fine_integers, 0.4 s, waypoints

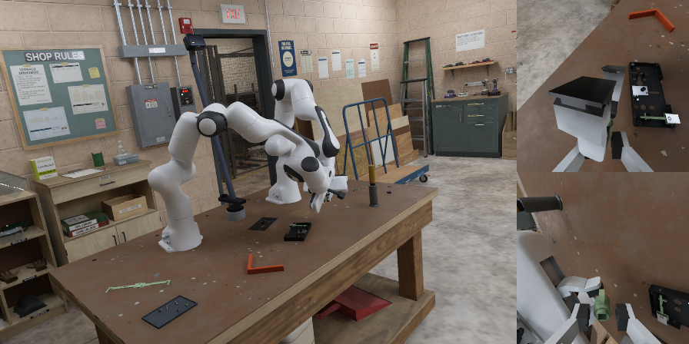R 507 113 141, -31 63 -71, 5 -74 -67, 28. L 495 137 126, 36 -62 -70, -87 -50 0, 18. Camera 1510 -1163 643, -73 66 -21, 69 72 -13
50693,11332,14096,-23826,-2105,3569,2784,49503,13657,12562,22375,-12991,9404,1752

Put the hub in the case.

50730,11361,14122,-23827,-2101,3563,2084,49501,13677,12578,22371,-12993,9404,1488
